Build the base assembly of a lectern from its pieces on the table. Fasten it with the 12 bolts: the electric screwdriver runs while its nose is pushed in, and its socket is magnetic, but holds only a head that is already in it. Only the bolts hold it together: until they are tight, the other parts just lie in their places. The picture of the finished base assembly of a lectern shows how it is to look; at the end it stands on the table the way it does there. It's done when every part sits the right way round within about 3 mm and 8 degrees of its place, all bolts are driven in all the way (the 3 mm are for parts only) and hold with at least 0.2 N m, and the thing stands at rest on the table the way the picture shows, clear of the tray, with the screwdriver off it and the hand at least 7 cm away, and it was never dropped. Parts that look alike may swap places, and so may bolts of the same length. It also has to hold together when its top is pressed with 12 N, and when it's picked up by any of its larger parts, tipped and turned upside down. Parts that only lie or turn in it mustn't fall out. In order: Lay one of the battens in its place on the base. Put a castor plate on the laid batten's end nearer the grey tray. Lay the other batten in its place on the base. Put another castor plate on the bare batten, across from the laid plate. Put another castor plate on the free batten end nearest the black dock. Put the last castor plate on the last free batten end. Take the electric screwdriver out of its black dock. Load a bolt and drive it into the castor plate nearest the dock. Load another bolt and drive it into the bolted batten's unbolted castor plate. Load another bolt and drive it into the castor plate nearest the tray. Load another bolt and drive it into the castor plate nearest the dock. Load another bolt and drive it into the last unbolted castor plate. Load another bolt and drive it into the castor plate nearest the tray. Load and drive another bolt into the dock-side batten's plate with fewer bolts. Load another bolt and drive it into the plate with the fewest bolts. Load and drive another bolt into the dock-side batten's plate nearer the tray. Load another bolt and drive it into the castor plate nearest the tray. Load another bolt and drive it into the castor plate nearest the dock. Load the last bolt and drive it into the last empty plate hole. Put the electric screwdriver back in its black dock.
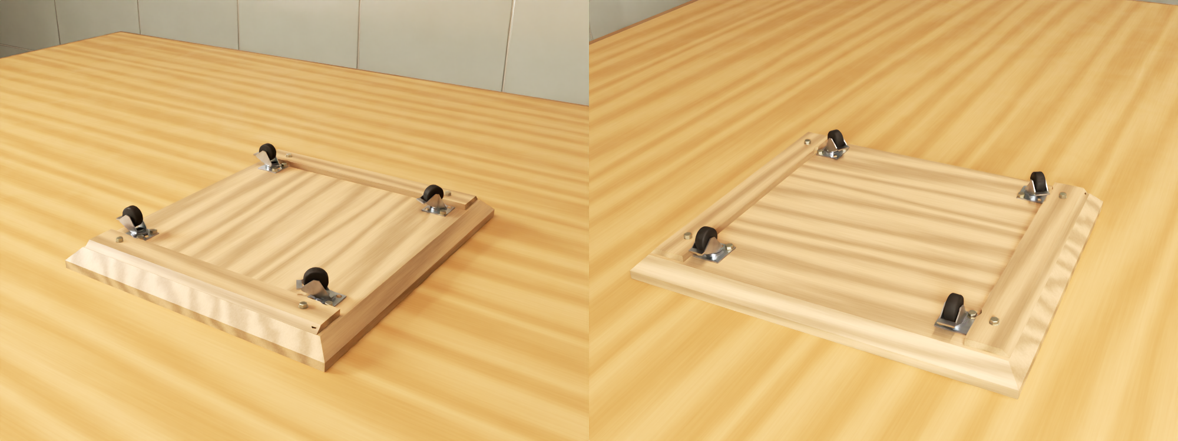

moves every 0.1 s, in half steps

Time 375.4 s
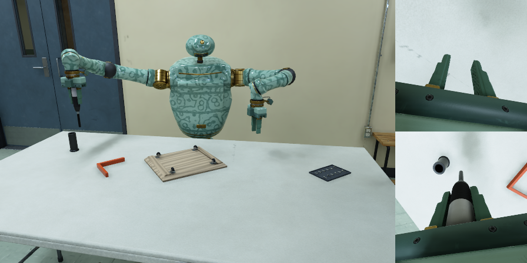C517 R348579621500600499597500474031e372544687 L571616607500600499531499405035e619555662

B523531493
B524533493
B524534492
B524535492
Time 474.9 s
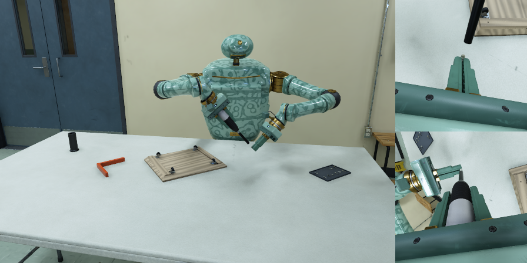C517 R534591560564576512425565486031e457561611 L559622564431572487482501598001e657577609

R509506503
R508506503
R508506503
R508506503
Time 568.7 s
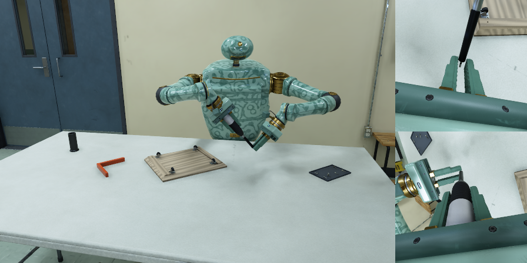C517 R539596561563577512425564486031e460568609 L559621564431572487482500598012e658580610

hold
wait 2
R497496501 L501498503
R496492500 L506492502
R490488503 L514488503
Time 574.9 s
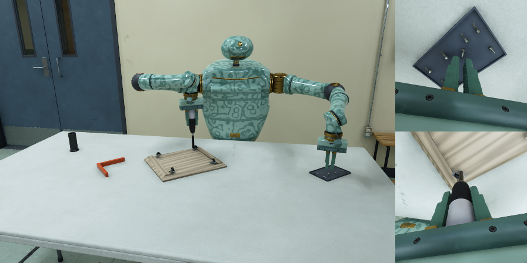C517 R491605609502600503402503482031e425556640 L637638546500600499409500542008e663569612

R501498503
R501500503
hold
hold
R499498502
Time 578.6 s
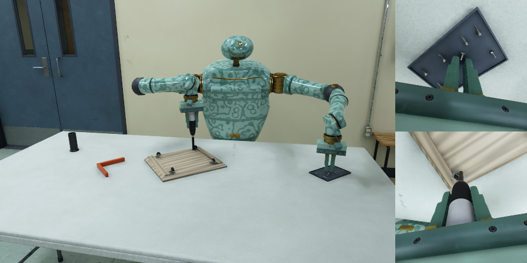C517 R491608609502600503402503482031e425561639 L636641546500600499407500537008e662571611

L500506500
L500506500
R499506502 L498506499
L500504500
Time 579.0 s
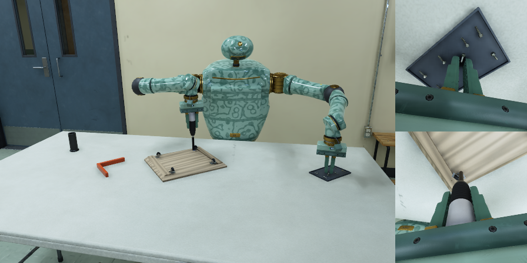C517 R491609609502600503402503482031e425561639 L636643546500600499407500537008e662572611

L500504500
R499508502 L500504500
L500504500
L500500500
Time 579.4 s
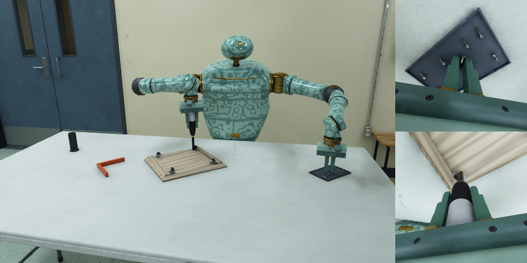C517 R491609609502600502402503482031e425561639 L636643546500600499407500537008e662572611

R500506500
hold
hold
hold
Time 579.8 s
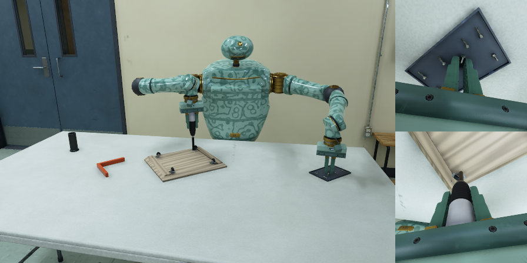C517 R491609609502600503402503482031e425561639 L636643546500600499407500537008e662572611

hold
hold
hold
R500508500
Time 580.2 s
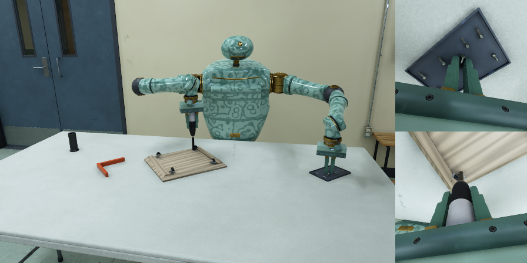C517 R491609609502600503402503482031e425561639 L636643546500600499407500537008e662572611

L500500500500498500491
hold
hold
R499506502
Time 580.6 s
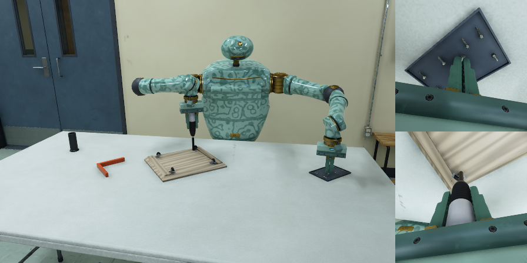C517 R491609609502600503402503482031e425561639 L636643546500600499407500536001e662572611

hold
R499508502
hold
hold
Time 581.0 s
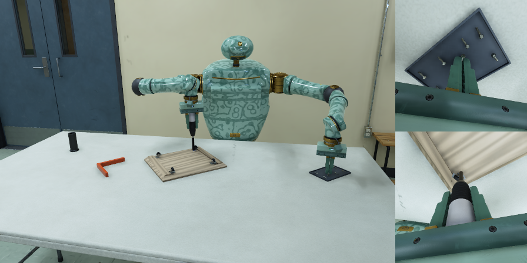C517 R491609609502600503402503482031e425561639 L636643546500600499407500536001e662572611

hold
hold
hold
R500508500
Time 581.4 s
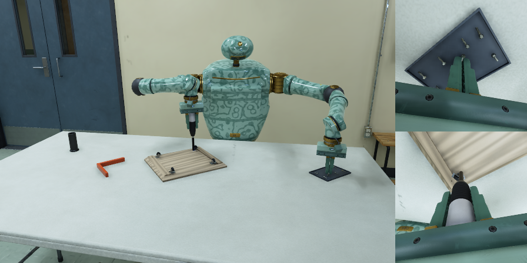C517 R491610609502600503402503482031e425561639 L636643546500600499407500536001e662572611

hold
hold
hold
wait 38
R500496500 L499498502
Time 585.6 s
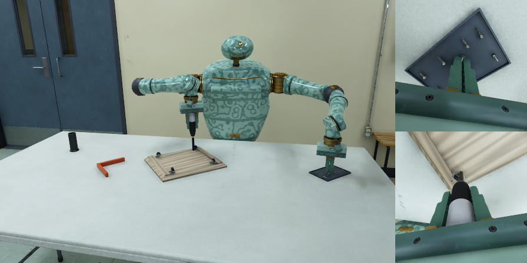C517 R491610609502600503402502482031e425561639 L636643546500600499407500536001e662572611

R500458500 L500494500
R503428499 L500486500500502500500
R508430495499498497500 L495476502499506502500
R519452488498500493500 L485468505498510506500
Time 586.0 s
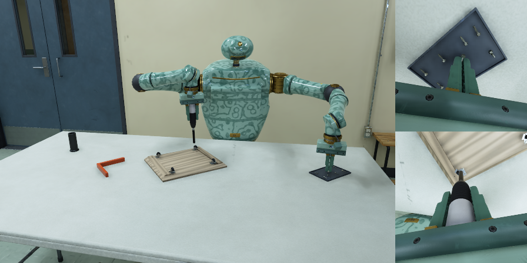C517 R492597608503600503402504481031e426556638 L636640546499600499408500539001e662571612

R535466475494500487500 L474460507500520511500
R550470463492500482500 L462456511501532515500
R569474453489500477500 L446458514501544522500
R585478444487502472500 L431462519501552526500
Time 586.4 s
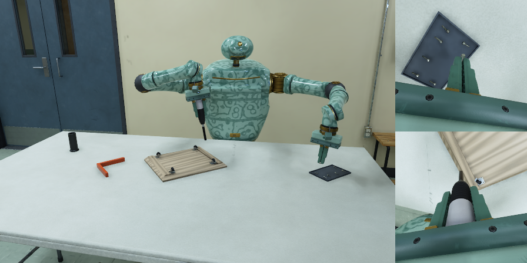C517 R505592600518598497403517481031e431556632 L626631548486599501422489562001e663568612

R596484437487502467500 L417466523497560531500
R600486432485500465500 L409472528494564534500
R600488432485500467500 L406482529492564538500
R600490432485502467500 L403490530490564539500
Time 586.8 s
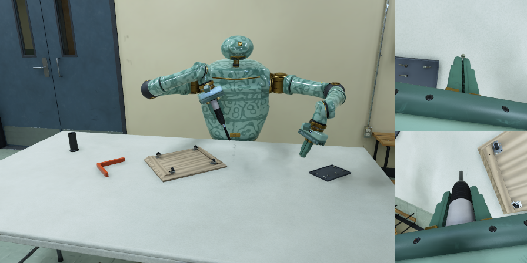C517 R526589586540591488410537479031e440562622 L606626553464593508463478590001e662569611

R596492435485502467500 L403494530487562540500
R587494443486500469500 L405492533485560541500
R575498453488500474500 L405490531483556541500
R560502465490502481500 L411488527481550540500
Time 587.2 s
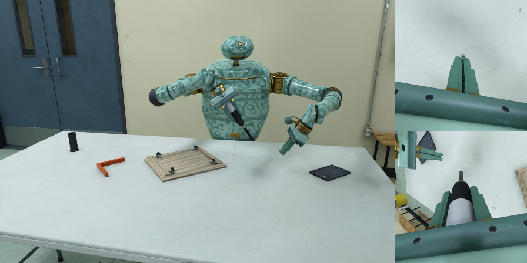C517 R542589575556581482418552476031e450570614 L588624558446583516505485599001e659574609

R543506475493502489500 L425486523483540534500
R527506484496500492500 L442486519488530527500
R515504495 L459490513491520518500
R504502500 L476494508493512512500
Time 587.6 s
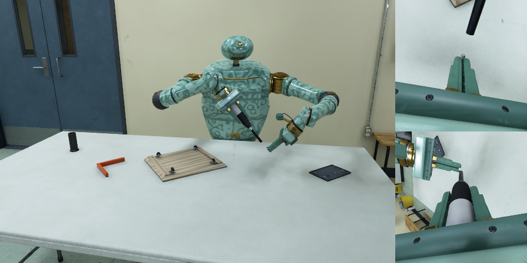C517 R549590571561576479421556475031e455574612 L575622562435573522532499595001e655578607

L490496505498506506500
hold
L500498500500500500500
hold
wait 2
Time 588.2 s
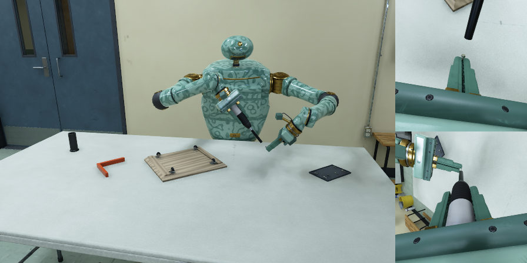C517 R549590571561576479421556475031e455574612 L574622562434572523533500594001e654579607

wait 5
R502498501
R504500500
R506502500
R508504501498500499500
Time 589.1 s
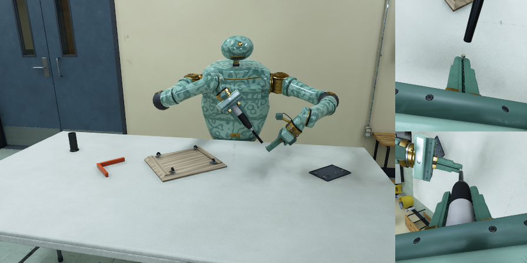C517 R550591571561576479421556475031e455574612 L574622562434572523533500594001e654579607

R509504499
R509506499
R506506500
R506504500
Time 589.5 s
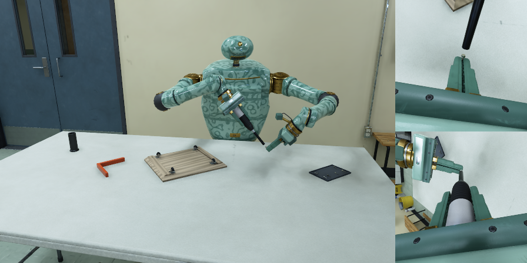C517 R552593570561576479421556475031e456575612 L574622562434572523533500594001e654579607

R506504500
R506506500
R504506500
R503502499
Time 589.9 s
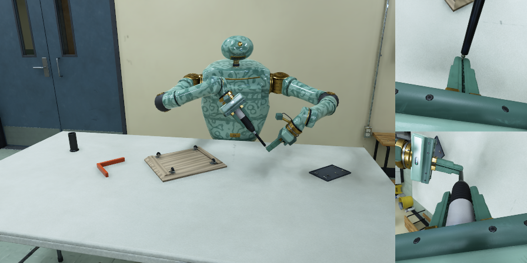C517 R553595570561576479421556475031e457576611 L574622562434572523533500594001e654579607

R502500501
R504500501
R504500501
R502500501
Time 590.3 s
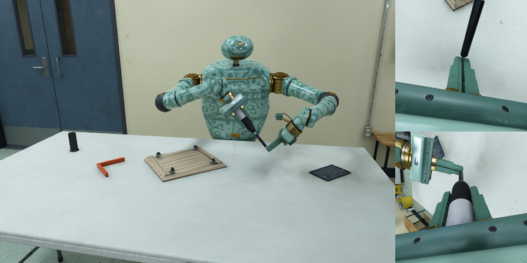C517 R554595570561576479421556475031e458576611 L574622562434572523533500594001e654579607

R503500499 L499496502
R499498502 L499498502
L499496502
hold
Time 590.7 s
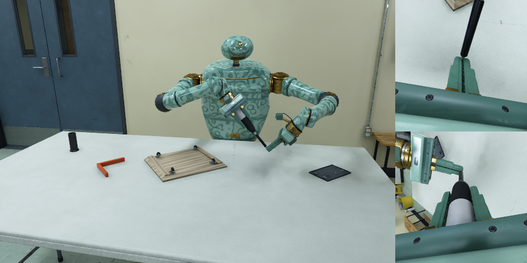C517 R553595570561576479421556474031e458576611 L574622562434572523533500594001e654579607

hold
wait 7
R502498501
R504502500
R505504498
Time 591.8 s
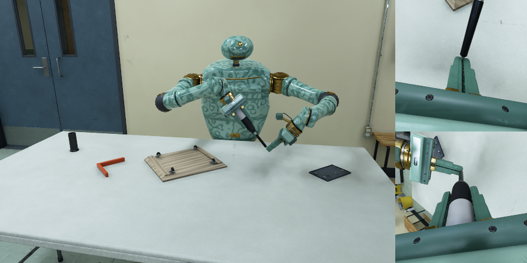C517 R554595570561576479421556475031e458576611 L574622562434572523533500594001e654579607

R506506500
R506508500 L497496503
R508508501
R509508499
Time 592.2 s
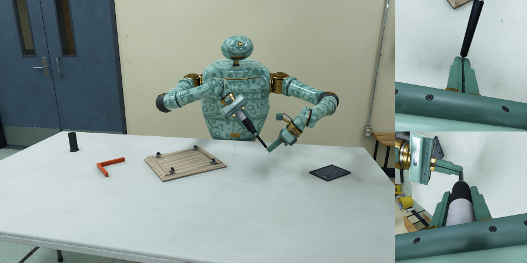C517 R554596569561576479421556475031e459577611 L575622562435572523533500594001e654579607

R509506499
R506506500
hold
hold
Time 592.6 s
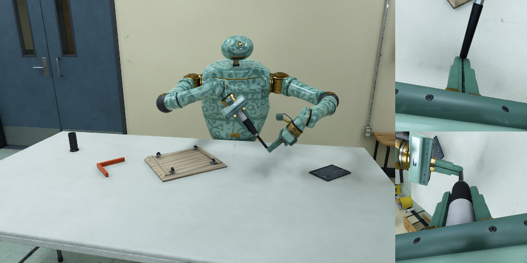C517 R555597569561576479421556474031e459577610 L575622562435572523533500594001e654579607

hold
hold
hold
hold
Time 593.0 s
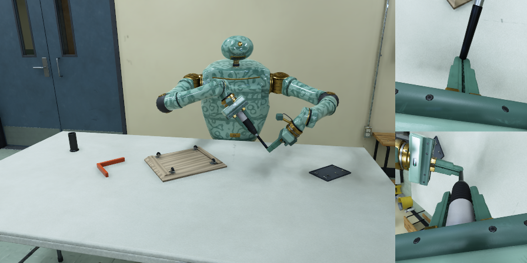C517 R555597569561576479421556474031e459577610 L575622562435572523533500594001e654579607

hold
hold
hold
hold
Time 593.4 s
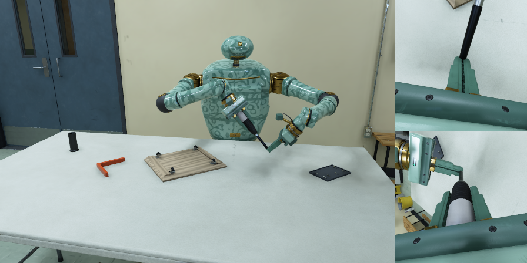C517 R555597569561576479421556474031e459577610 L575622562435572523533500594001e654579607

hold
R502500501
R499498502 L495494502499500502514
R499496502 L495496502499500502511
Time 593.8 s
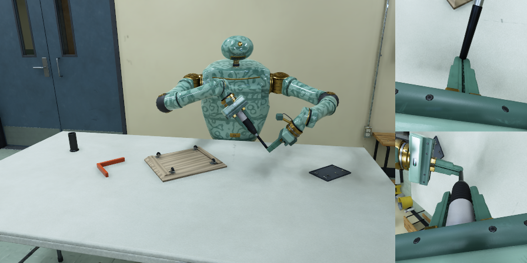C517 R555597569561576479421556474031e459577610 L575622562435572523533500594003e654579607

R499498502
R499496502
L501498503
hold
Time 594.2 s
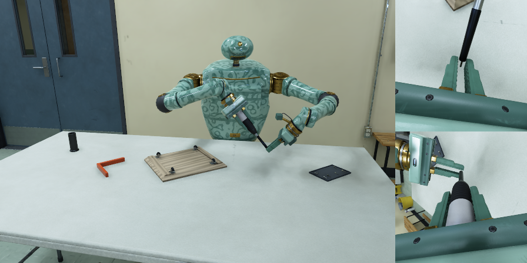C517 R555597569561576479421556475031e459577611 L574622562434572523533501594012e654579607

hold
hold
hold
L499498502
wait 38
R499496504
R496492505 L504494500
R490488505501500503500 L511488498
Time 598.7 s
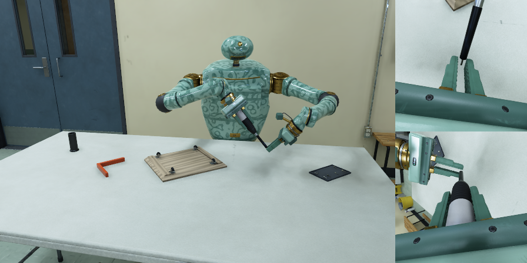C517 R554596570561576479421556475031e459577611 L575621562434572523533500594012e654579607

R476484506504500508500 L524484494499502497500
R461480507505500515500 L536486488494504493500
R441480510509500527500 L555490484489508490500
R424484510514500542500 L573494480484514486500
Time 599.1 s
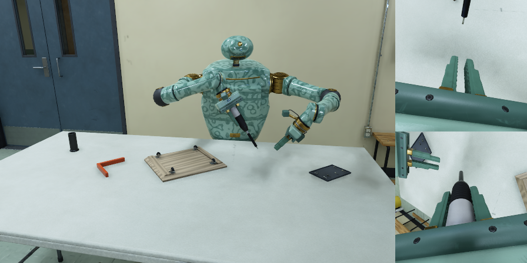C517 R544593571548586483413544477031e456569611 L584619559439577521537504593012e657575608

R409490511519500552500 L590504476480520480500
R402498511522500557500 L600512473475524476497
R409508511519500552500 L605518469472526471506
R426516509516500542500 L611522466473528469500
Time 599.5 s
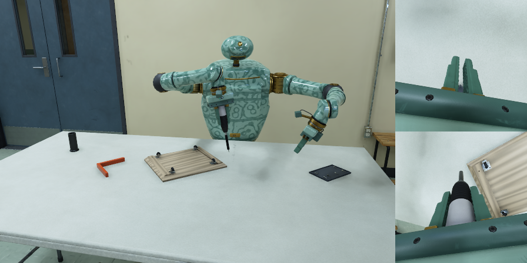C517 R525594573513599496403512481031e457553612 L606622553458590515554511583008e660570610

R449524505510500529500 L615526466474530467500
R471526502506500517500 L617528467476530466500
R487524501503500510500 L613530465478530466500
R495518502 L606530467480530467500
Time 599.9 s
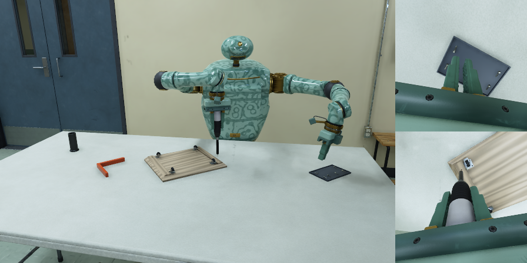C517 R519600573501600500402501481031e458550612 L630628546483598507574508567008e661566611

R499510502 L591534474484526473500
R499502502 L572534480487520476500
L550532486492514482500
R499498502 L531528490493510489500
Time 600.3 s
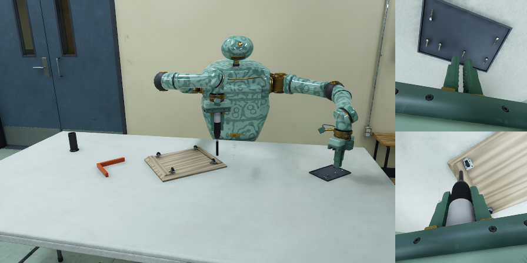C517 R519601573501600500402501481031e458551612 L643634542497600501582501557008e662567611

L517522495
L504514500
hold
hold
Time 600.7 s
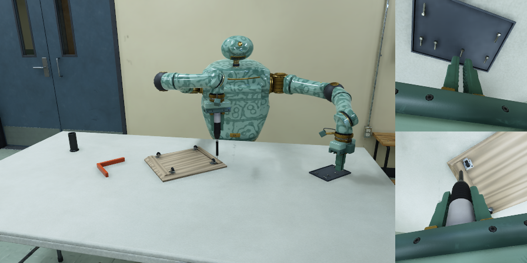C517 R519601573501600500402501481031e458551612 L645638541500600500584501555008e662569611

hold
hold
hold
hold
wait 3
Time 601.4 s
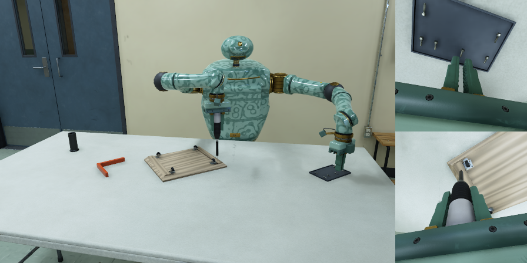C517 R519601573501600500402501481031e458551612 L645638541500600499584501555008e662569611

hold
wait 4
R501502503
R501506503
R500508504
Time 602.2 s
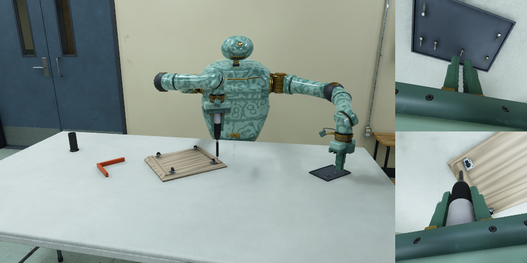C517 R519602573501600500402501481031e458552611 L645638541500600499584501555008e662569611

R499508504
R499506502
R499504502
hold
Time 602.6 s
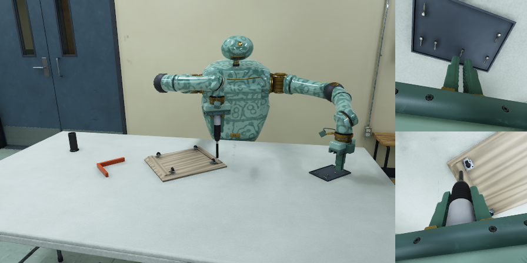C517 R519604573501600500402501481031e458553611 L645638541500600499584501555008e662569611

R499500502
R500500500
R500500500
R500500500
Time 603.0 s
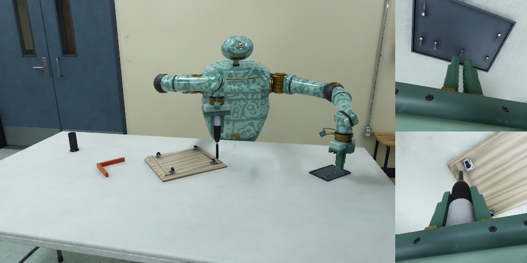C517 R519605573501600500402501481031e458553611 L645638541500600500584501555008e662569611

R501500503
R501502503
hold
R501500503
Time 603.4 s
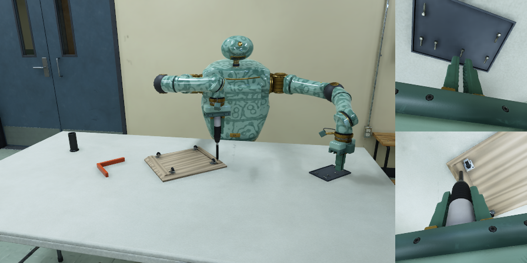C517 R519605573501600500402501481031e458554611 L645638541500600500584501555008e662569611

R501502503
hold
R499502502
R499502502
R499496502
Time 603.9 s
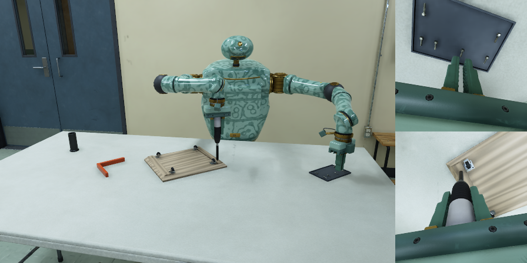C517 R519606573500600500402500481031e458554611 L645638541500600499584501555008e662568611

hold
hold
hold
hold
R502498501
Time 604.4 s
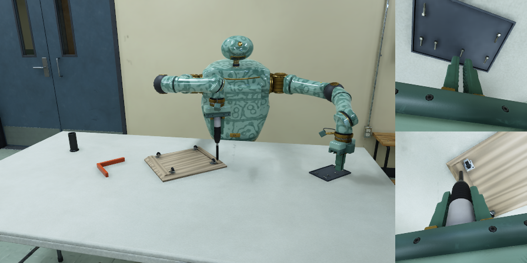C517 R519606573501600500402501481031e458554611 L645638541500600499584501555008e662569611

hold
hold
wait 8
R501502503
R501508503
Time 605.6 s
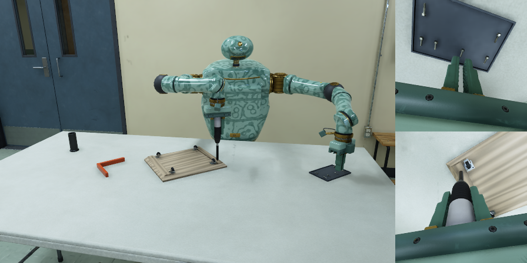C517 R519606573500600500402500481031e458554611 L645638541500600499584501555008e662568611

R499510502
R500510500
hold
hold
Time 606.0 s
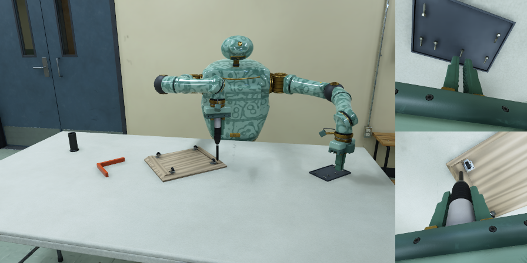C517 R519607573500600500402500481031e458555611 L645638542500600499584501555008e662569611

hold
hold
hold
hold
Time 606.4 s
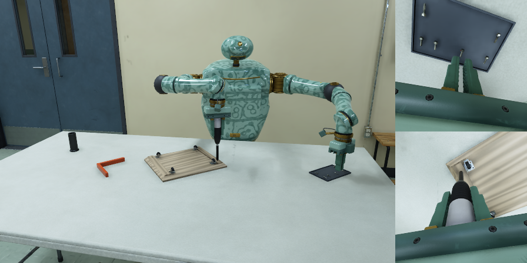C517 R519607573500600500402500481031e458555611 L645638542500600499584501555008e662569611

hold
R499508502 L500502500500504500500
L497506501500508500500
L497510501500508500500
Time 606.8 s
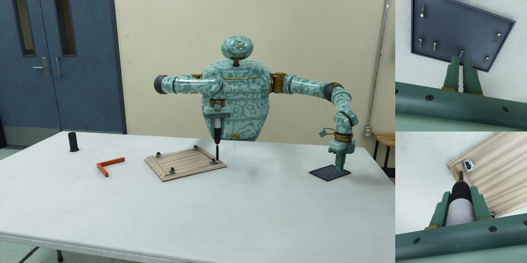C517 R519607573500600500402500481031e458555611 L645638542500600500585501553008e662569611

R501508503 L500510500
L500510500500502500500
R500508500 L500510500
R500508500 L500510500
